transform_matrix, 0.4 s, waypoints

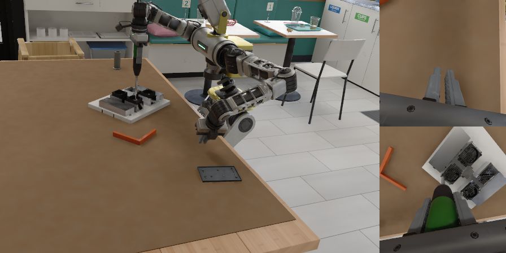R 441 50 272, 1 0 -100, 0 -100 0, 37. L 274 440 62, 0 -51 -86, -99 12 -8, 10. Base. Camera 946 1704 818, -39 -81 -44, -92 38 11
right matrix: 1.000 0.001 0.009 0.441 0.001 -1.000 0.001 0.050 0.009 -0.001 -1.000 0.272; gripper: 0.037
left matrix: -0.140 -0.990 0.004 0.274 -0.850 0.118 -0.514 0.440 0.508 -0.075 -0.858 0.062; gripper: 0.010
base: 0.000 0.000 0.000

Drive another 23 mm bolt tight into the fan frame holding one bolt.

right matrix: 1.000 0.000 0.009 0.441 0.000 -1.000 0.000 0.050 0.009 0.000 -1.000 0.273; gripper: 0.000
left matrix: -0.207 -0.978 -0.004 0.223 -0.977 0.207 -0.050 0.591 0.050 -0.007 -0.999 0.042
